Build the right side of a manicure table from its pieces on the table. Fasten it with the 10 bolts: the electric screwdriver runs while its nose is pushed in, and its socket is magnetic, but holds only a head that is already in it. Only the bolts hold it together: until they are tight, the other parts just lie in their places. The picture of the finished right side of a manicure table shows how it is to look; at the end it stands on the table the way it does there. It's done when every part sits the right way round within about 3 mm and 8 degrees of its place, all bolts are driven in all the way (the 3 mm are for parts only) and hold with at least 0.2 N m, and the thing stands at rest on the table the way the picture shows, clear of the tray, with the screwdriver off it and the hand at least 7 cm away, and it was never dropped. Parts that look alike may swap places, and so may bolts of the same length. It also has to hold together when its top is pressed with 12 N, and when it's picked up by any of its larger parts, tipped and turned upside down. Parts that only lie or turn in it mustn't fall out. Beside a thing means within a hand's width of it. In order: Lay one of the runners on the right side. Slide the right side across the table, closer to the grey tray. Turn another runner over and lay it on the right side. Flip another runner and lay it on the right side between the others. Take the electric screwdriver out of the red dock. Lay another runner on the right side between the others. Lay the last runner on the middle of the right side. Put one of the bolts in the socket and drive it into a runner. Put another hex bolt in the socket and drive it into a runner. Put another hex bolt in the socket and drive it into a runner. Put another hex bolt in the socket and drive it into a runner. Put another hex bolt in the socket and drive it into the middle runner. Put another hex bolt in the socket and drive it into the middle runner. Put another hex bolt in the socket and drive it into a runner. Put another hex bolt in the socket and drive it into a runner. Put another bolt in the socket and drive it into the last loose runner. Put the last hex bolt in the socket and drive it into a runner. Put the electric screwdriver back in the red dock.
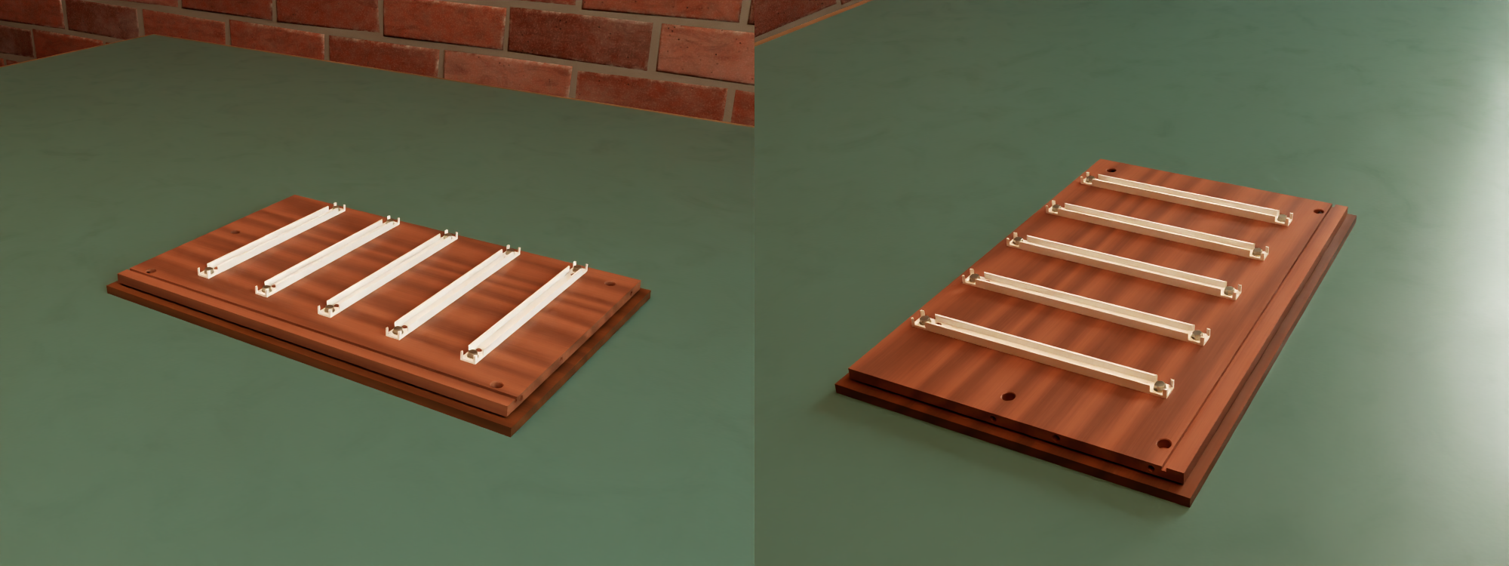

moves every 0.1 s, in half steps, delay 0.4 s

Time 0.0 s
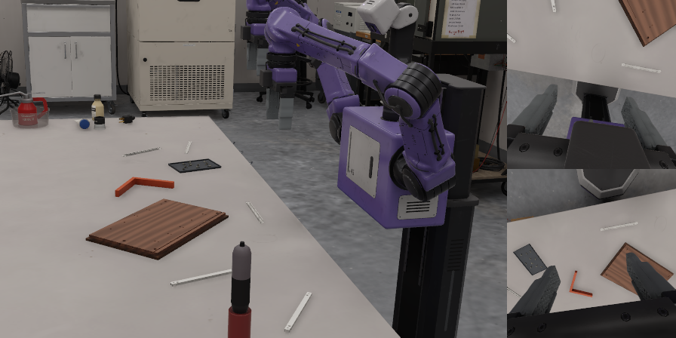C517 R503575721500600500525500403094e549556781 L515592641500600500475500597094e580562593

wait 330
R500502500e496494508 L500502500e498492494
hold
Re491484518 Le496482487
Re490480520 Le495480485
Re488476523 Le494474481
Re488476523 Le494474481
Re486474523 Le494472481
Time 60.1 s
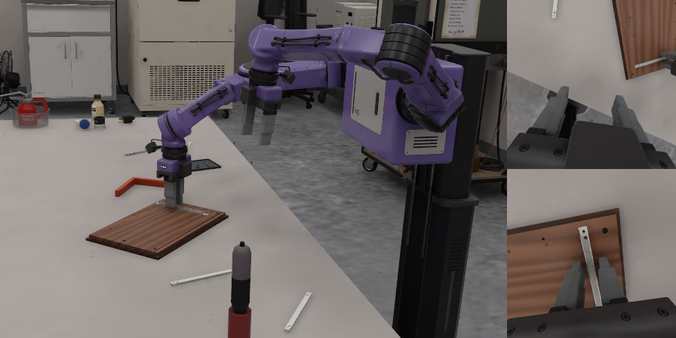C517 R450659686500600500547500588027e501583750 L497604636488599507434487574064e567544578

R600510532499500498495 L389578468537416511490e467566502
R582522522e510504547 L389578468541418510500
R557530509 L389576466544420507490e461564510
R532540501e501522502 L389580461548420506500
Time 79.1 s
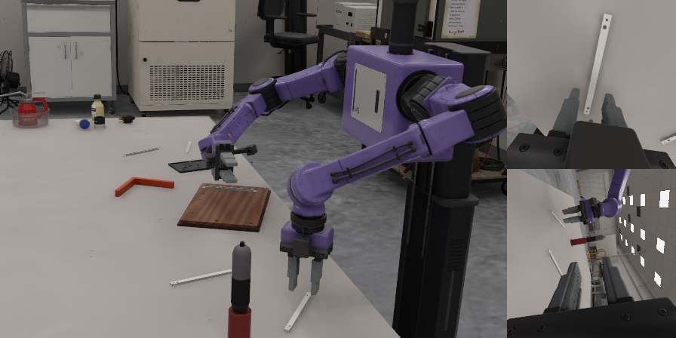C517 R489627653524501403501400499032e511602778 L527659559500600500406500533026e602565560

L500516500499500503503
L500508500
L500502500500500500471
hold
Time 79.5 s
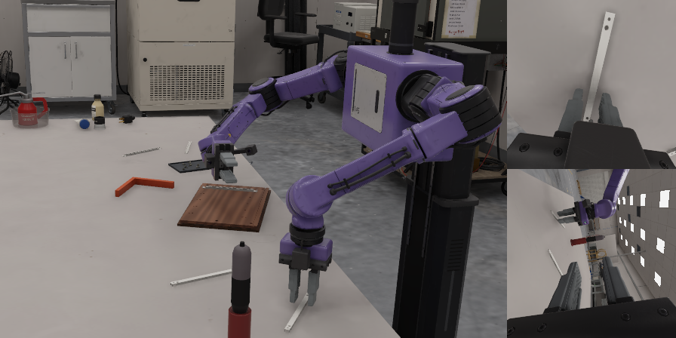C517 R489627653524501403501400499032e511602778 L527665559500600500406500534026e598566560

hold
R500500500 L500500500500500500500
hold
hold
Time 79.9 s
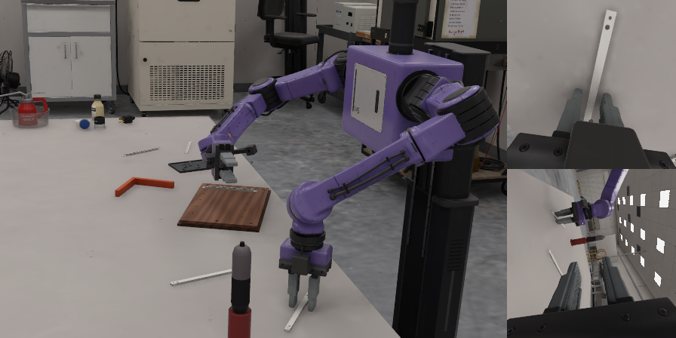C517 R489627653524501403501400499032e511602778 L527667559499600500406499534009e598566560

L500498500
L500488500
L499472503
L496452508503496501500
L492442515509488501500
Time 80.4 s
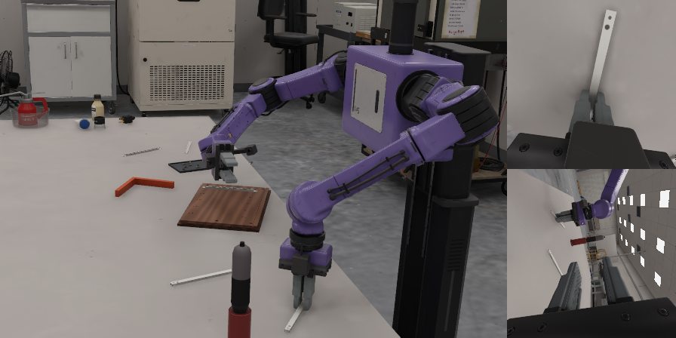C517 R489627653524501403501400499032e511602778 L527667559500600500406500534009e598566560

L482444535520472502500
L469454554532456503500
L455462577544440501500
L445466591554430498500
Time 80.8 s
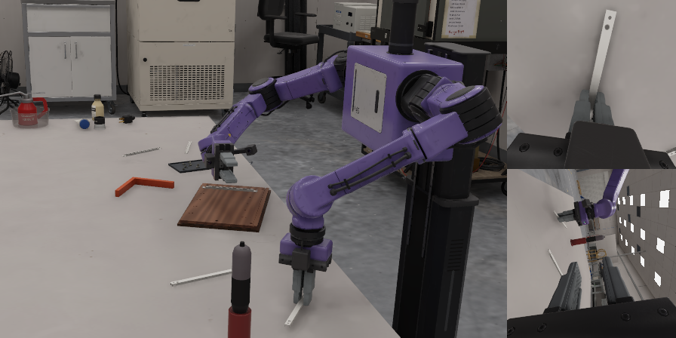C517 R489627653524501403501400499032e511602778 L527662560499600501405499532009e601565560

L441466600560426492500
L437464601565424486500
L436462604567426481500
L434460604568428475500
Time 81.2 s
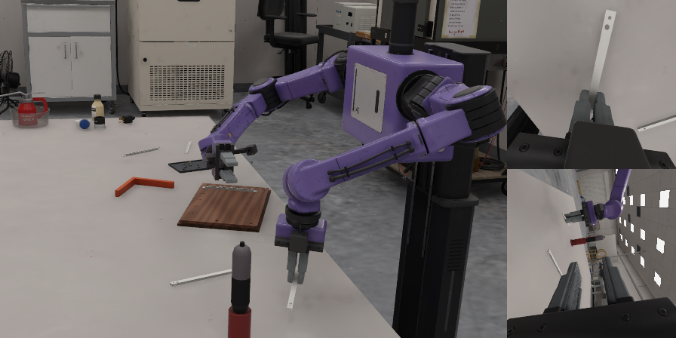C517 R489627653524501403501400499032e511602778 L521654569495598519400494506009e600565560

L436460604570432468500
L438458603570436463500
L437458601573442458500
L439458599574446454500
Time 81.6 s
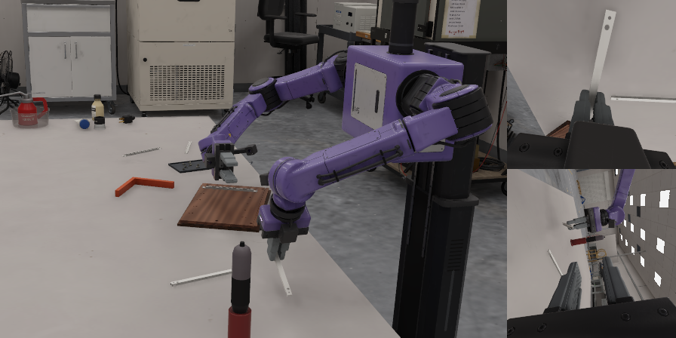C517 R489627653524501403501400499032e511602778 L511648586488586549407508463009e593566561

L439458599574452448500e451546511
L441458600574458443500e457564511
L441458600576464441500e461578514
Re502502499 L442458598576470441500e460584521
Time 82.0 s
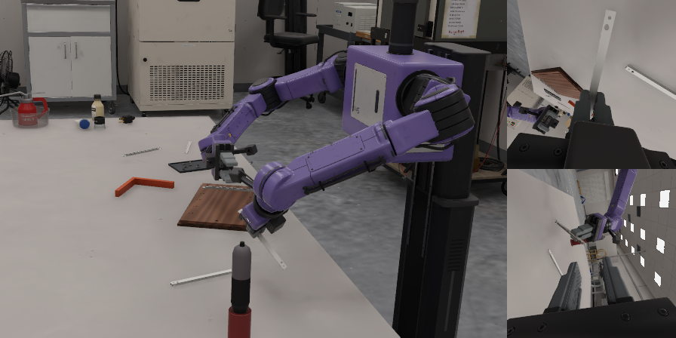C517 R489627653524501403501400499032e511602778 L500641603482564575431546444009e584568563

L443458593572478442500e458586528
Re505490494 L448462588567486446500e460580533
L458474580553490456500e466570532
L467484569538494467500e475558527
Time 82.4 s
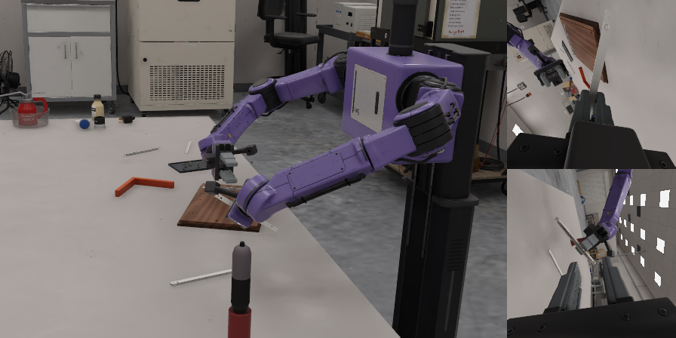C517 R489627653524501403501400499032e511604779 L490634620477534591465585460009e576580565

L477488555521496481500
L487494540
L495498523e498518507
L497500511
